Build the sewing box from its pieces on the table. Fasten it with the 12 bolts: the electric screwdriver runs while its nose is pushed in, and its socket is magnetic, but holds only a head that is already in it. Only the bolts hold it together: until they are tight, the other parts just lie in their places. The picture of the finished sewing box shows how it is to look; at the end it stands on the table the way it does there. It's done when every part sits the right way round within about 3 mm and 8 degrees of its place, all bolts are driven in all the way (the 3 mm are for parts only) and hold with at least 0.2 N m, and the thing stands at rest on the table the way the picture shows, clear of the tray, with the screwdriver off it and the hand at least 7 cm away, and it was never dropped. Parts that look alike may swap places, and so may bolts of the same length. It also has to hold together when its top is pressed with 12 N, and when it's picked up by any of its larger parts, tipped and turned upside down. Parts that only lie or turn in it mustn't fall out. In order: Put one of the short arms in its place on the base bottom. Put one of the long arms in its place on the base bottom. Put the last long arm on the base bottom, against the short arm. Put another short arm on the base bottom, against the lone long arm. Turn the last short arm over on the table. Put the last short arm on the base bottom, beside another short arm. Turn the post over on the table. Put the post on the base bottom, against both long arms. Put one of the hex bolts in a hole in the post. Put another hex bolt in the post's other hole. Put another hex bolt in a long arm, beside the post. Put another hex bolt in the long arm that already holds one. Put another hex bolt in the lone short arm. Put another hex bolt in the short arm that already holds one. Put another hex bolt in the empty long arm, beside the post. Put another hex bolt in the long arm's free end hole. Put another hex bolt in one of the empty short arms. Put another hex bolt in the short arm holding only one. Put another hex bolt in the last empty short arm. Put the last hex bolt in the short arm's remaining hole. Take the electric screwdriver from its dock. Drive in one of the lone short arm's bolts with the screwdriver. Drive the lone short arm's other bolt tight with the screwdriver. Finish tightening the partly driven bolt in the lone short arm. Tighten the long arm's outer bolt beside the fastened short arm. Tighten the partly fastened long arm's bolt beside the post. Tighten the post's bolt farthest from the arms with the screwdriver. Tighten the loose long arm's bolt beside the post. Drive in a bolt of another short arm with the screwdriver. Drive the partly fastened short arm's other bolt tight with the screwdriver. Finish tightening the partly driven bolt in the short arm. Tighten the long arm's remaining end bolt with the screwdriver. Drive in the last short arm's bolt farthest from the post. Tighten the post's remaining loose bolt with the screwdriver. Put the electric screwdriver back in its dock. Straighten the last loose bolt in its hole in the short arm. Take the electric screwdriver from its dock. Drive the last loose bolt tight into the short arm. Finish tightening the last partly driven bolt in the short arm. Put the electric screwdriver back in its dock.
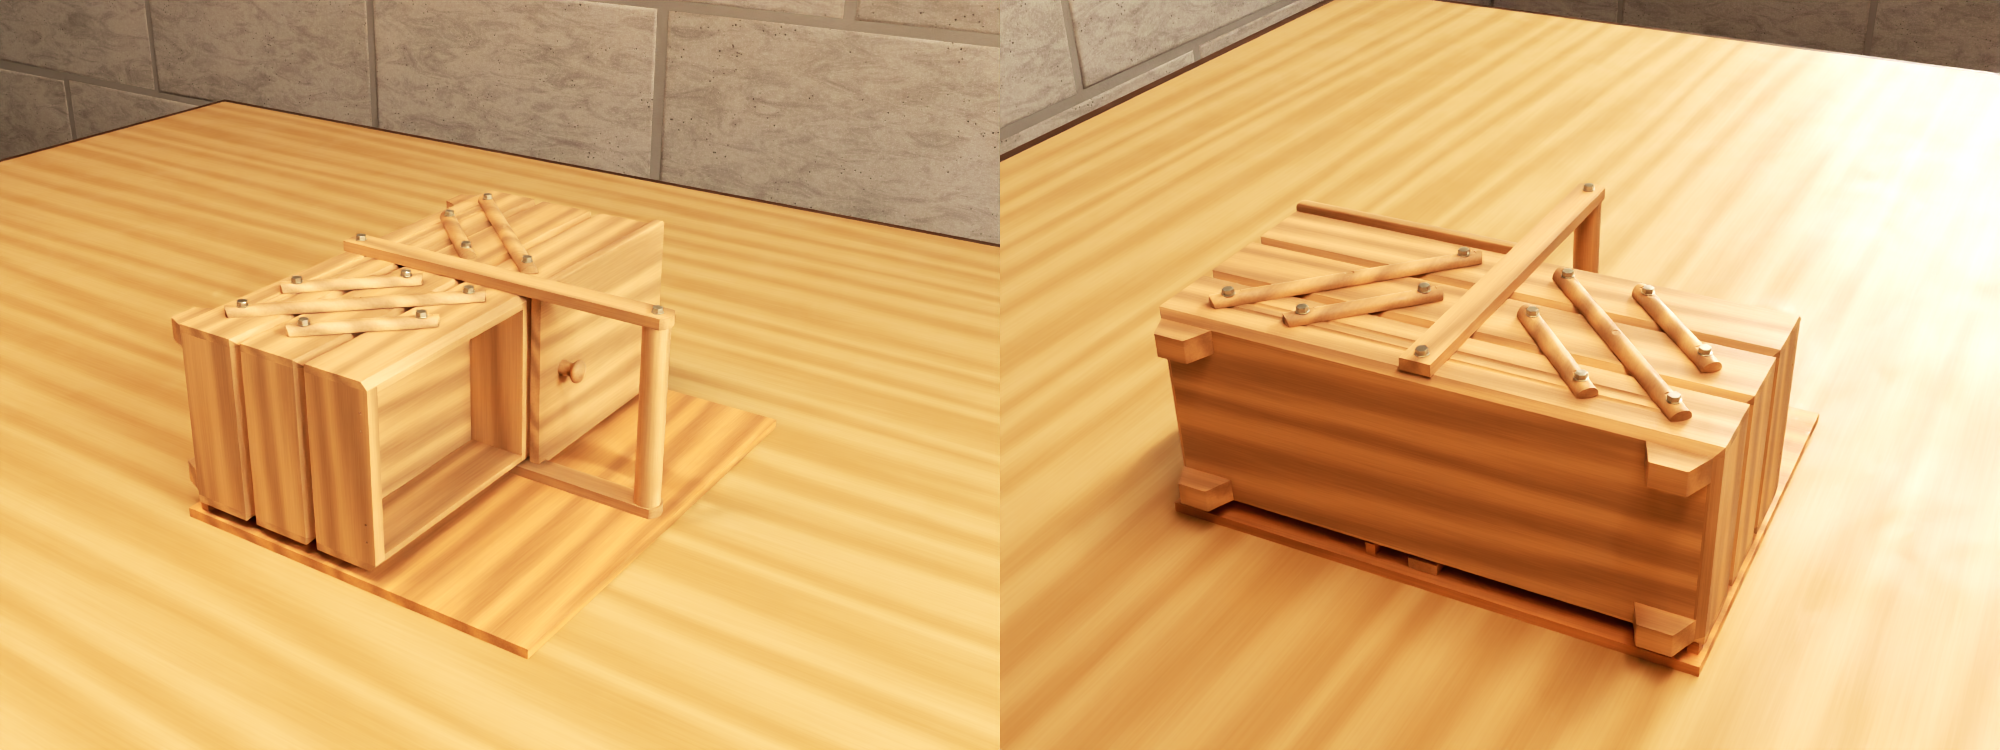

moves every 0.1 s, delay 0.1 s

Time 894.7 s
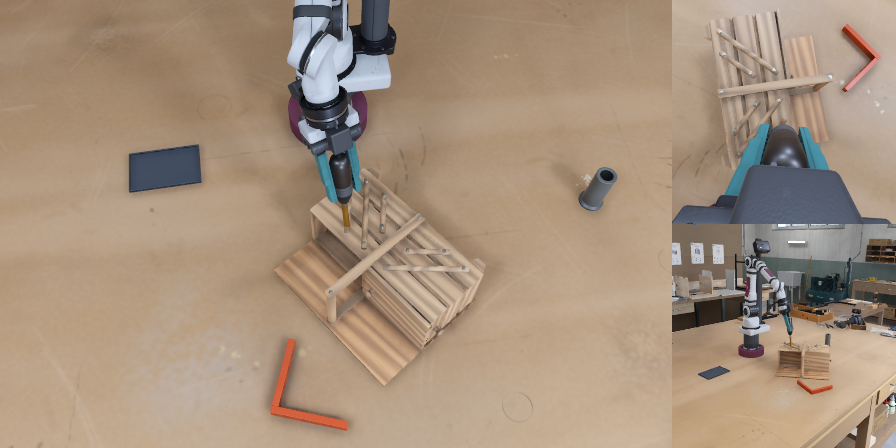C560 R505713386517595472412502453032

hold
R500503500
R500503500
hold
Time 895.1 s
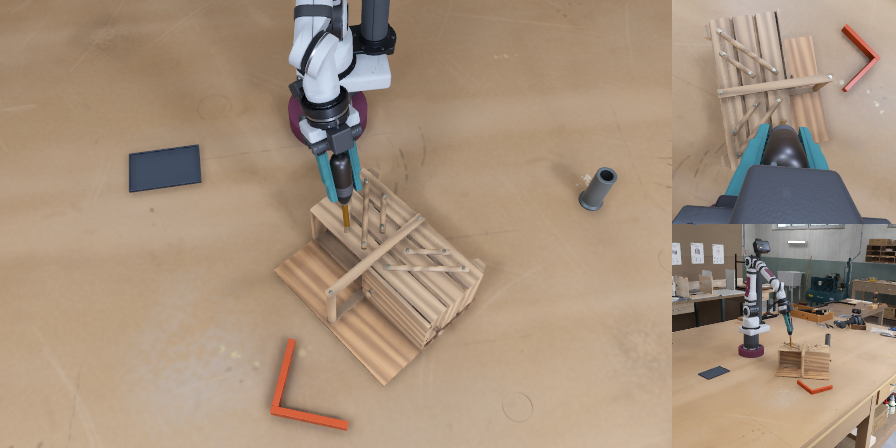C560 R505713386516595472412501453032

hold
hold
R500504500
hold
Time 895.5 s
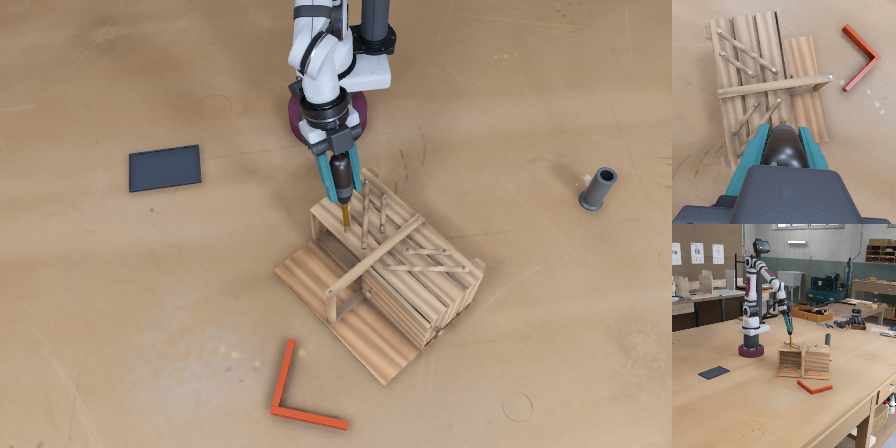C560 R505713386516595472412501453032

hold
hold
hold
hold
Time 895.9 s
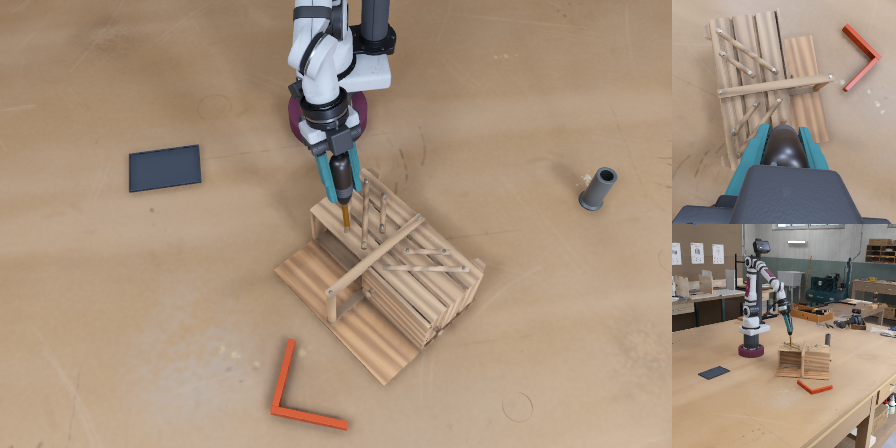C560 R505713386517595472412501453032

hold
hold
hold
hold
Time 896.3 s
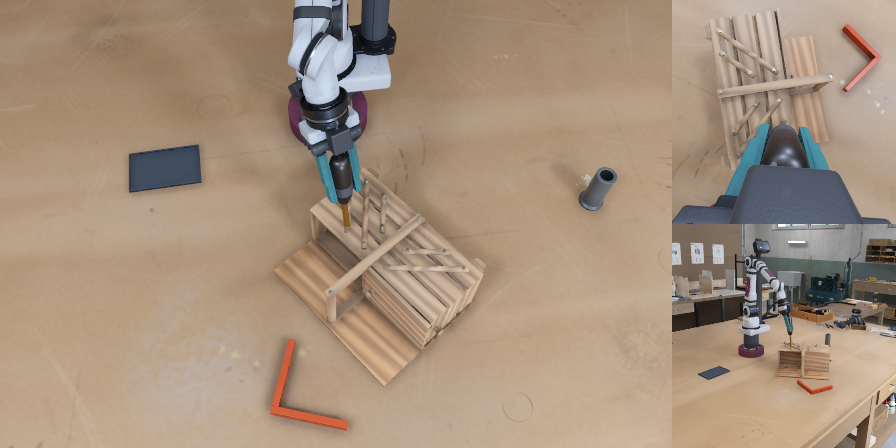C560 R505713386517595472412501453032

hold
hold
hold
hold
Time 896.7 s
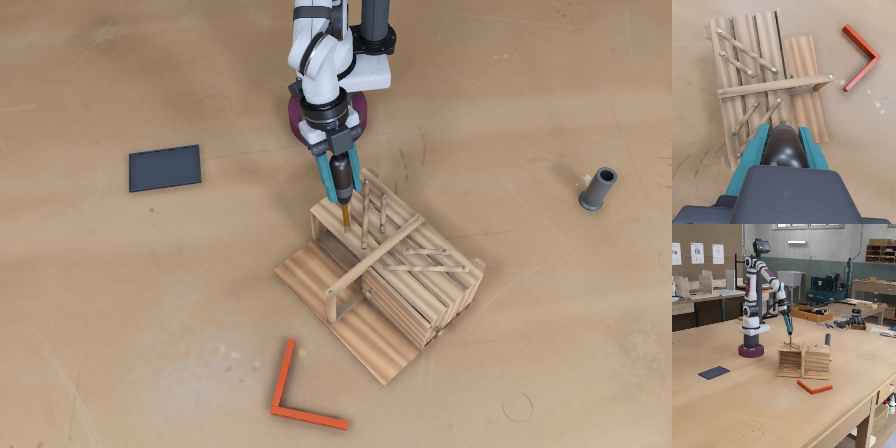C560 R505713386517595472412501453032

hold
R500504501
hold
hold
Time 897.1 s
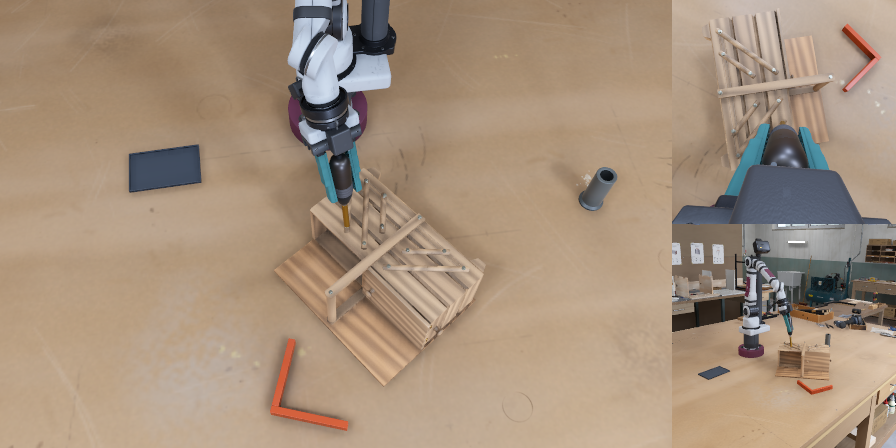C560 R505713386517594472412501453032

hold
hold
R500504500
hold
hold
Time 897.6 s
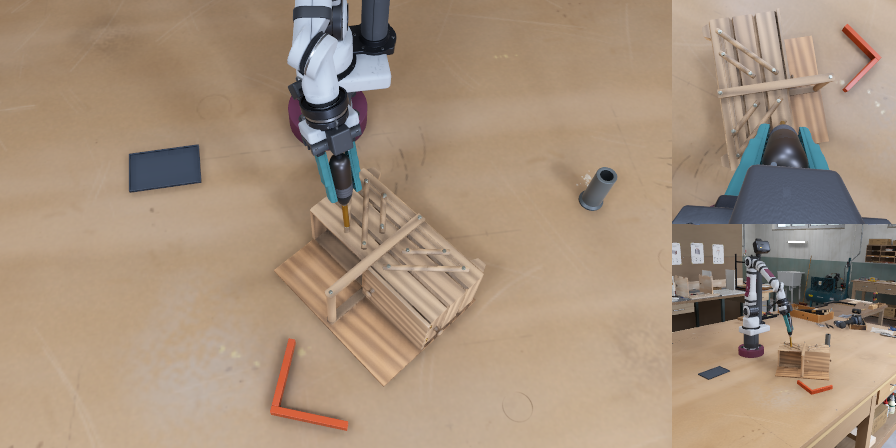C560 R505713386517594472412501453032

hold
hold
hold
hold
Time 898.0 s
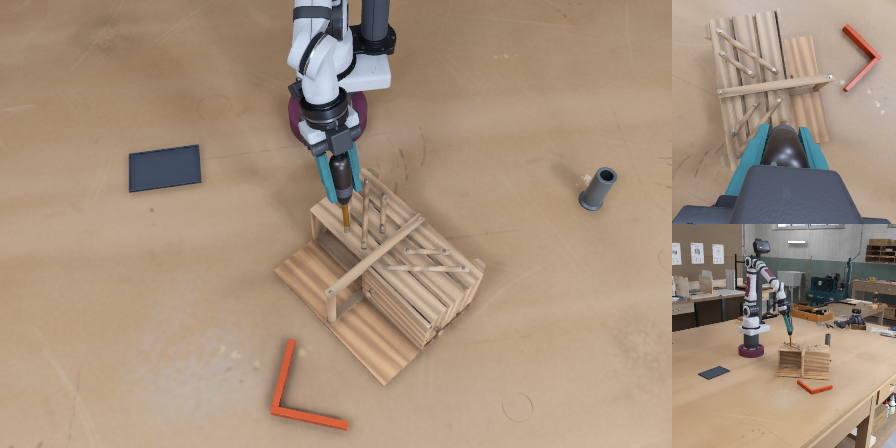C560 R505713386517594472412502453032

hold
hold
hold
hold
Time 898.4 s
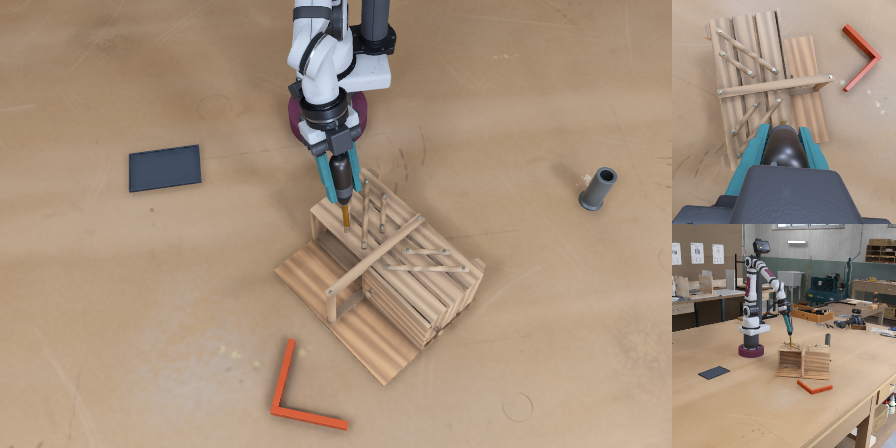C560 R505713386517594472412502453032

R501499501
R501493500
R501493498503500500500
R500496495505500501500
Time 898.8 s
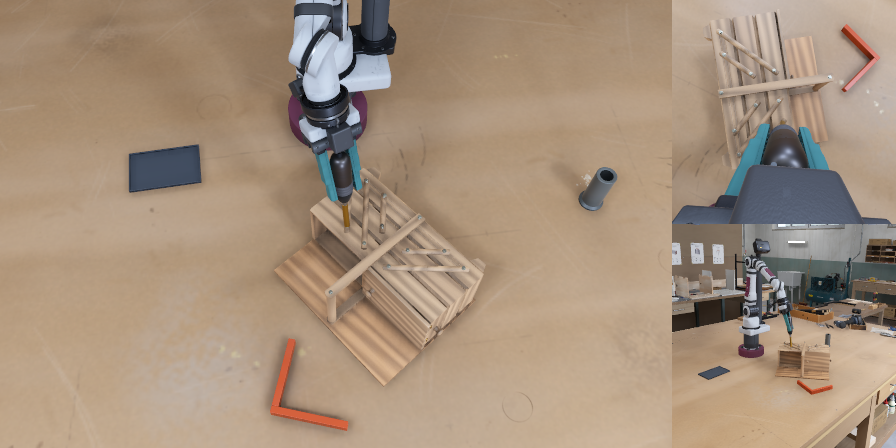C560 R505711386516595473412502453032

R500499493507500501500
R500500492508500501500
R501500492508500501500
R501501492508500501500
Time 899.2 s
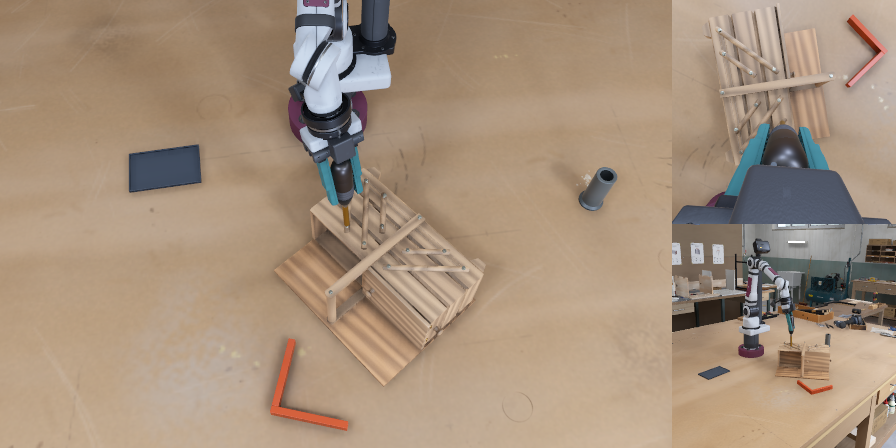C560 R505711383515597482412505453032

R501500492508500501500
R501500492508500501500
R500500495505500501500
hold
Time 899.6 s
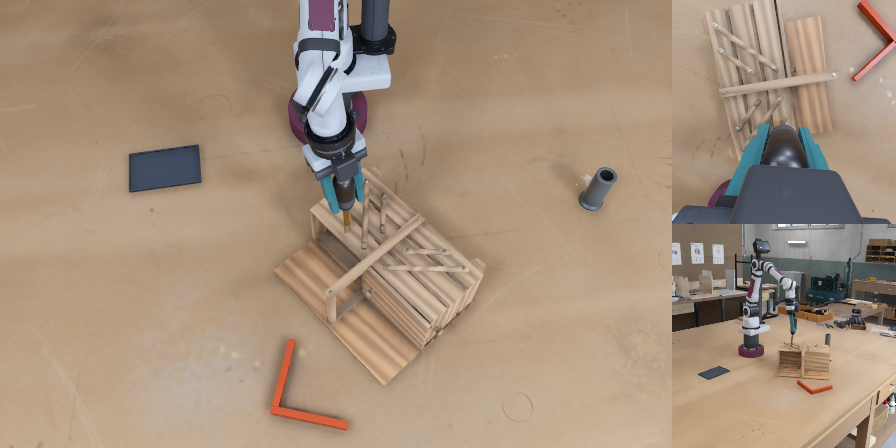C560 R506711380513599495412509454032

R500499500
hold
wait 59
R501501500
hold
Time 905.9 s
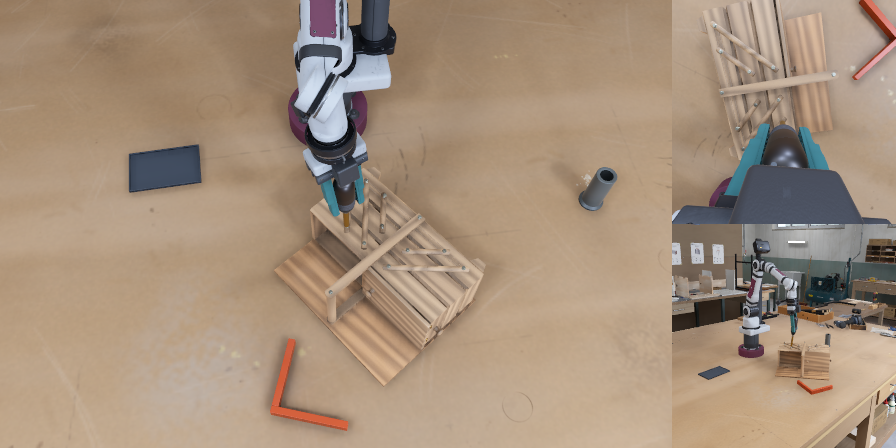C560 R506711379513599496412510454032

hold
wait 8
R500501501
R500502501
R500503501
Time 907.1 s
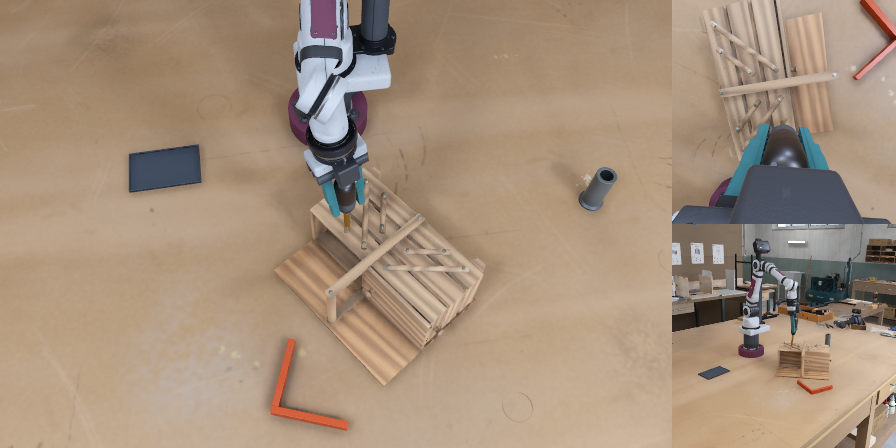C560 R506712380513599496412510454032

R500504501
R500504501
R500504501
hold
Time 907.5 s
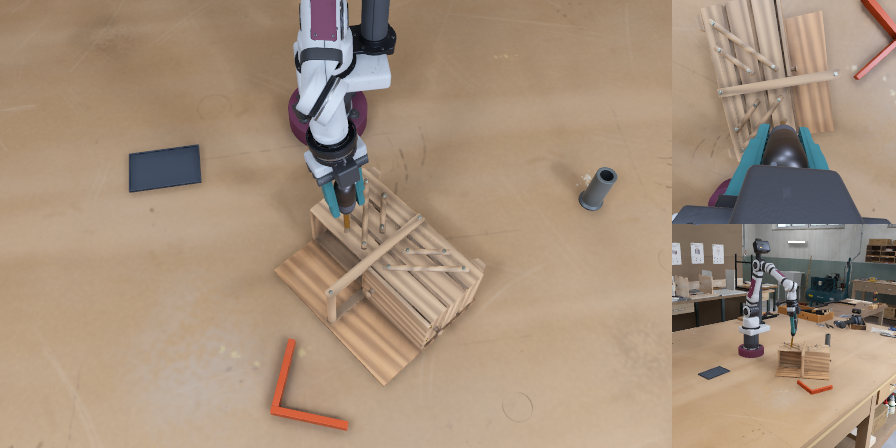C560 R506713380513599496412509454032

hold
hold
R501503500
hold
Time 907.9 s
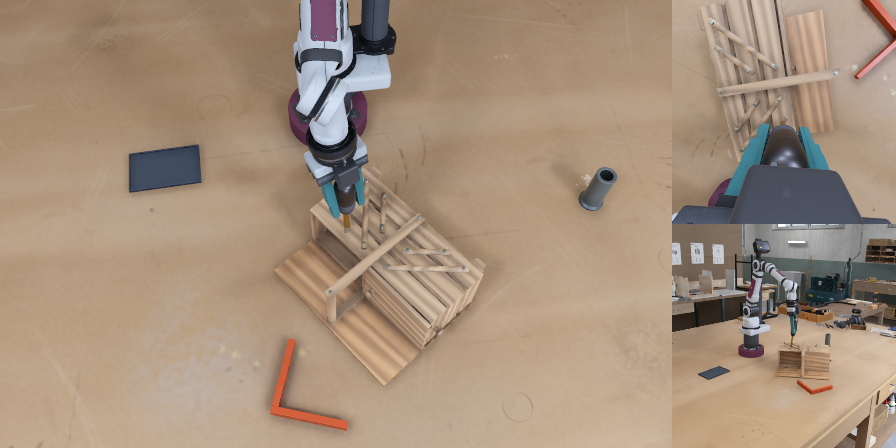C560 R506714380513599496412510454032

R500503500
hold
R500503500
hold
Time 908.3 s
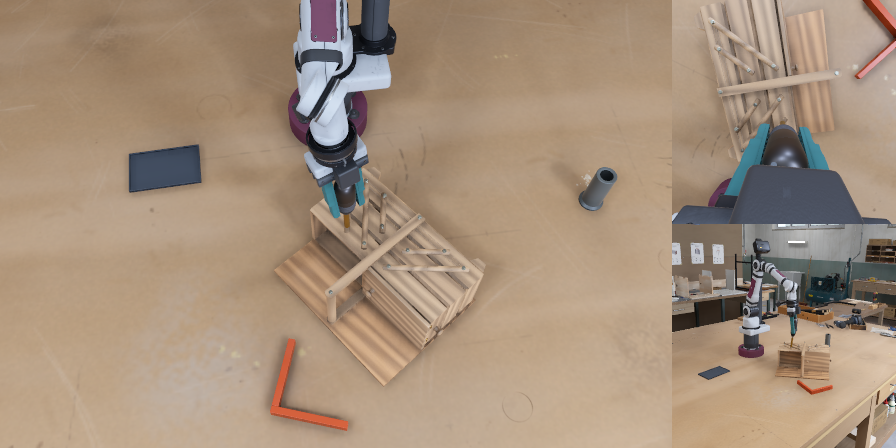C560 R506714380513599496412510454032

hold
R500503500
hold
hold
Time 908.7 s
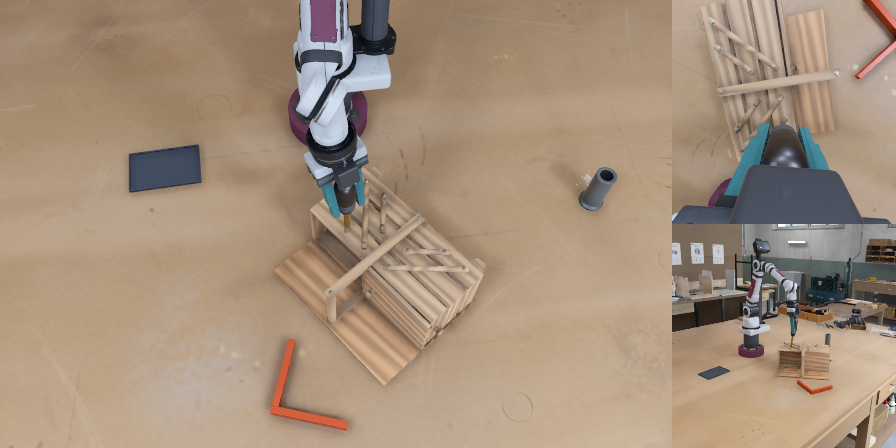C560 R506714380513599497412510454032

R500503500500500500500
hold
hold
hold
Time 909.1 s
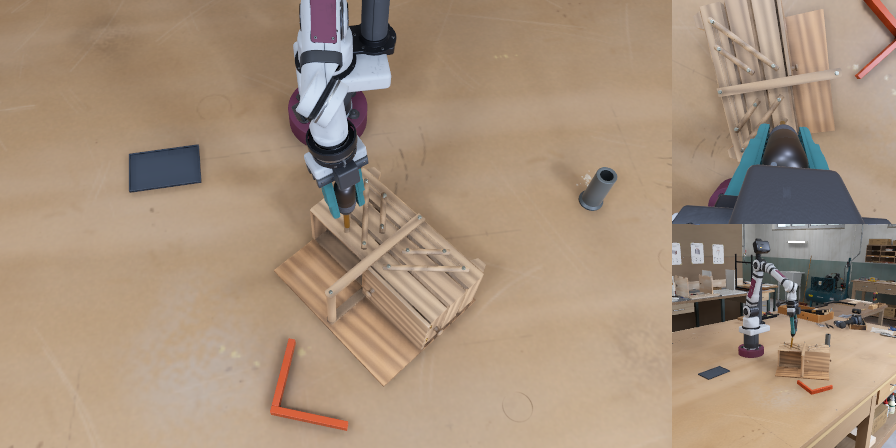C560 R506714380513599497412510454032

hold
hold
hold
hold
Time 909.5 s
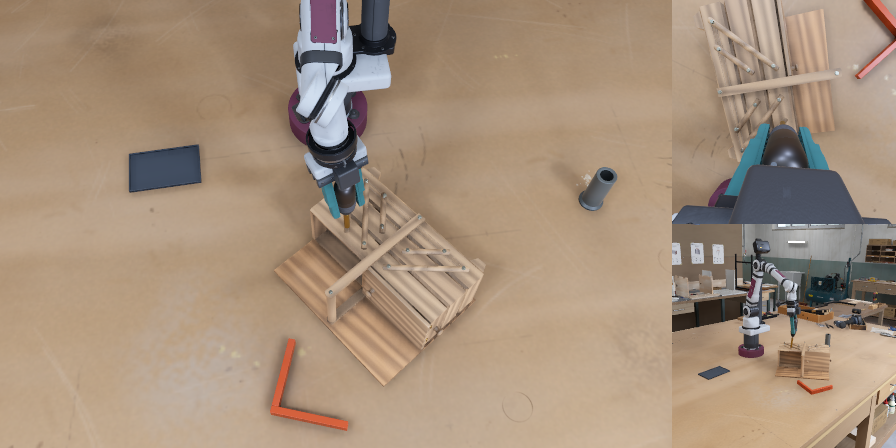C560 R506714380513599497412510454032

hold
hold
R501502502498500500500
R502500506494500501500
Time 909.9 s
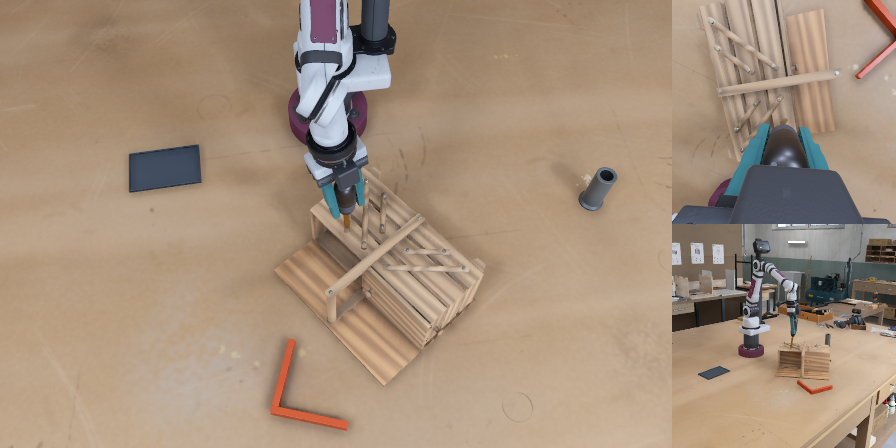C560 R506714380513599496412510454032

R502498508491500501500
R502497509491500501500
R502492507493500501500
R501484504
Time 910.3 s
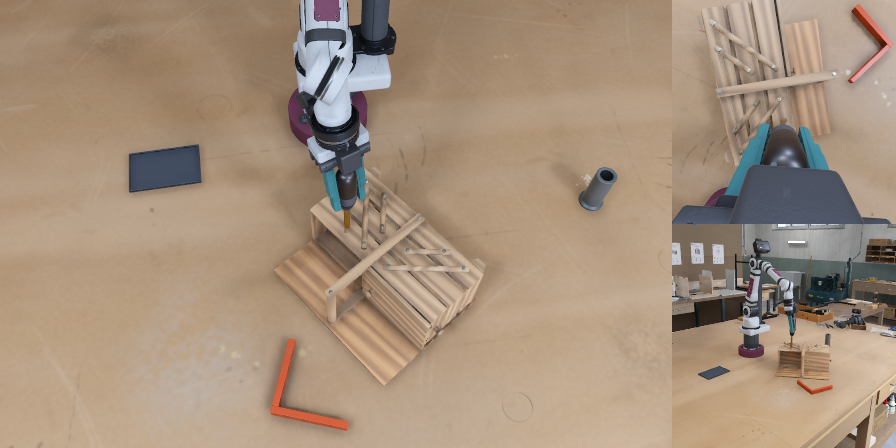C560 R507713383510598483412501453032

R500483506
R499492512502500498500
R498499521504500496500
R497500528505499496500
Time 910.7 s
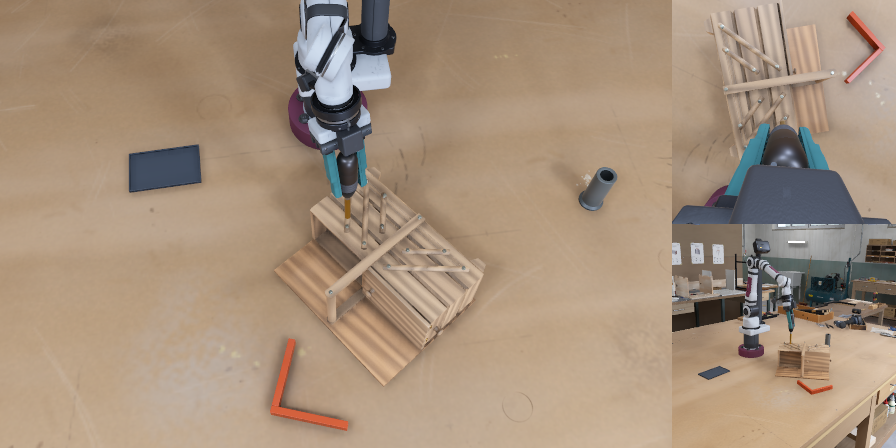C560 R506708388513598483412503453032

R498502526504499496500
R499506519504500497500
R499506510
R499503504
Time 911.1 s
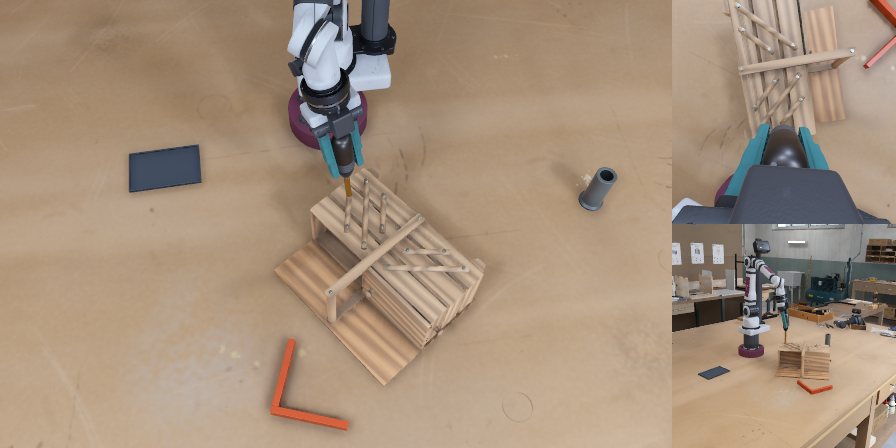C560 R506710397518598489412511453032

R500500501
hold
hold
hold
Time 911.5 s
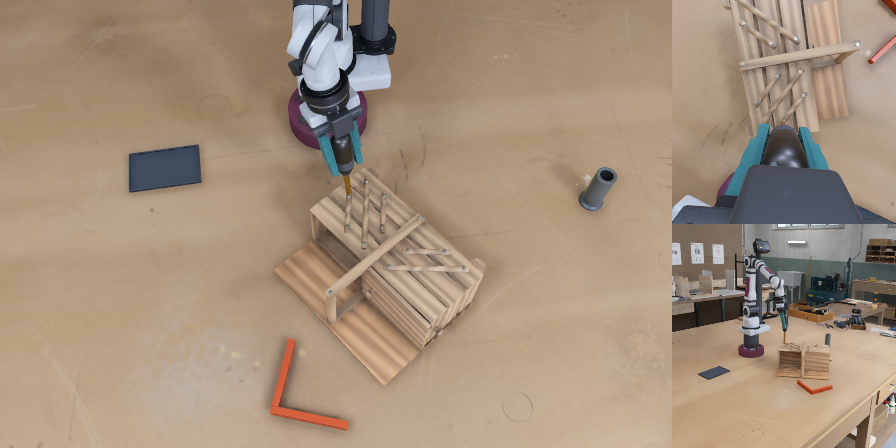C560 R506711398518598489412511453032

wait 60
R499499502497500499500
R499500507492500499500
R499501509491500499500
R499500505495500499500
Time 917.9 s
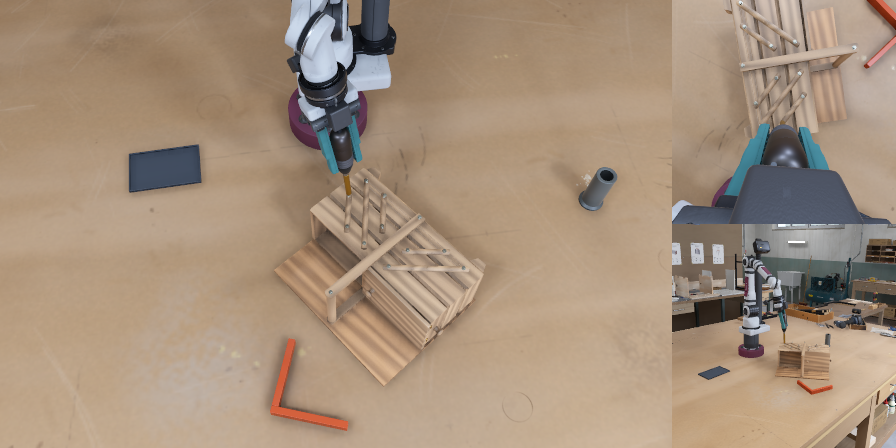C560 R505711400519596480412507452032

hold
hold
hold
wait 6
R500501500
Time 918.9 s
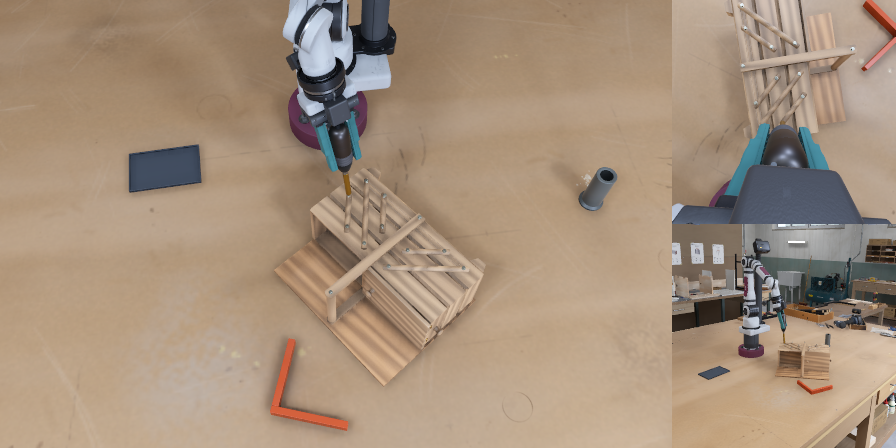C560 R505711400520596479412507452032

R500503500
R501504501
R501504500
R500504500500500500500
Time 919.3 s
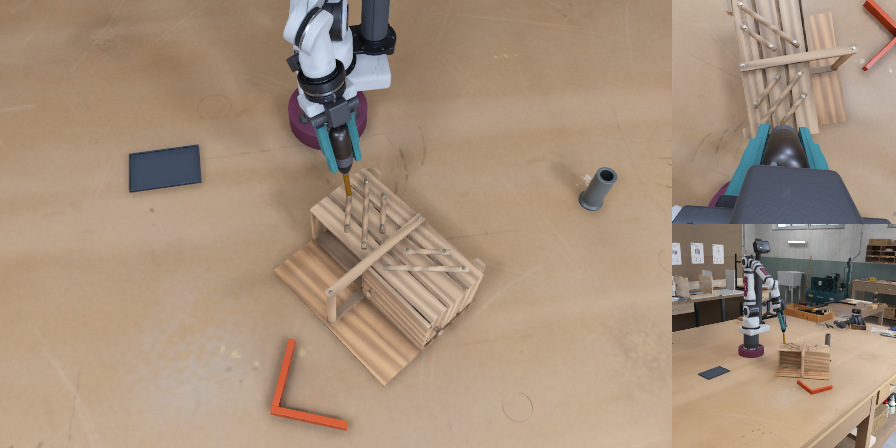C560 R505712400519596479412507452032

R500503500
hold
hold
R501503500
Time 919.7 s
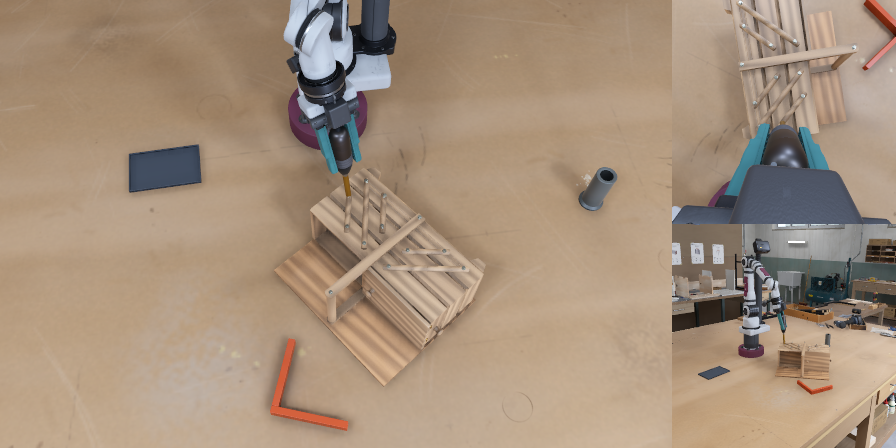C560 R505713400519596479412507452032

hold
R501503500
hold
hold
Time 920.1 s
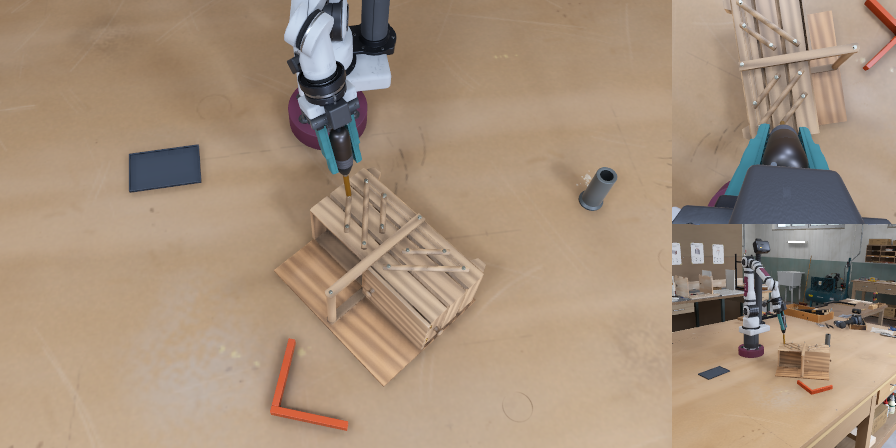C560 R505713400519596479412507452032

R500503500
hold
R500503500
R501503500
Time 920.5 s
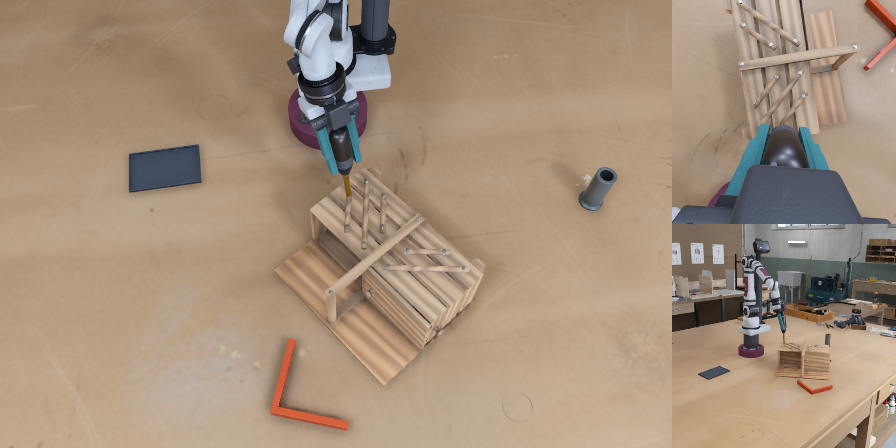C560 R505714400520596479412507452032

hold
R500503500
R500503500
hold
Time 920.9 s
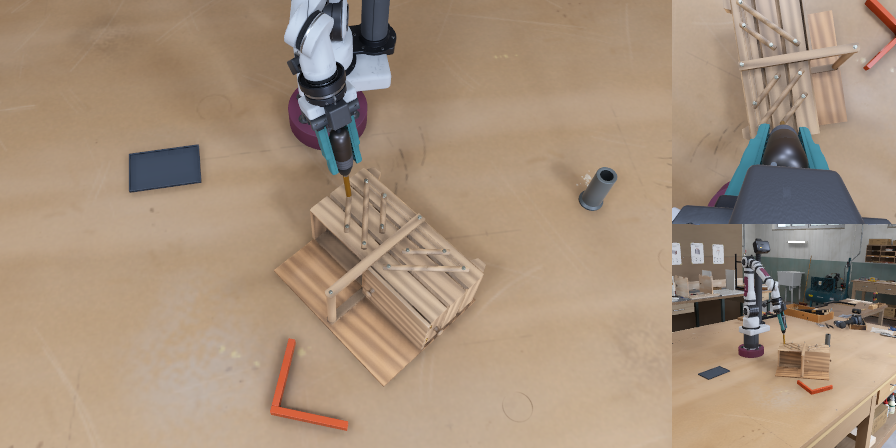C560 R505714400520596479412507452032

R501503500
hold
hold
R500503500
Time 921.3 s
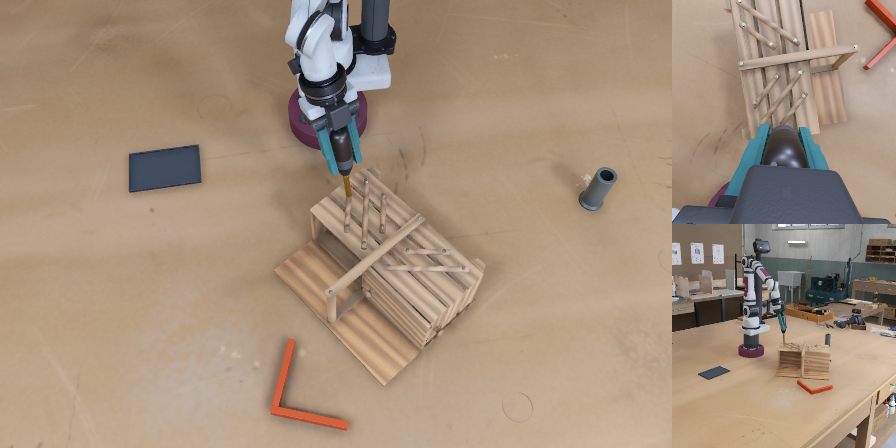C560 R505714400519596479412507452032

hold
hold
hold
hold
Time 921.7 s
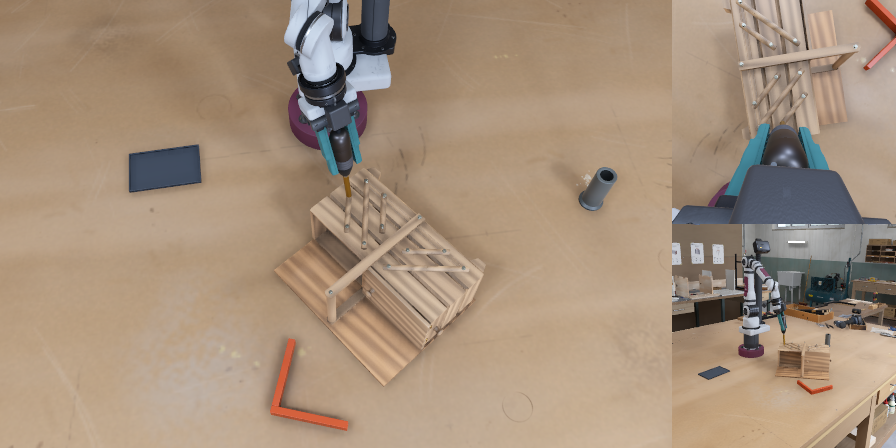C560 R505714400520596479412507452032

hold
hold
hold
hold
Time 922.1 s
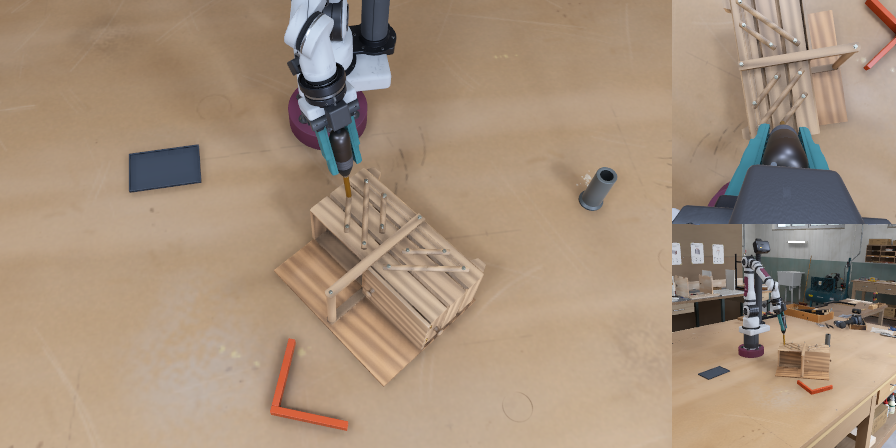C560 R505714400519596479412507452032

hold
hold
R501503500
R502504499500500502500
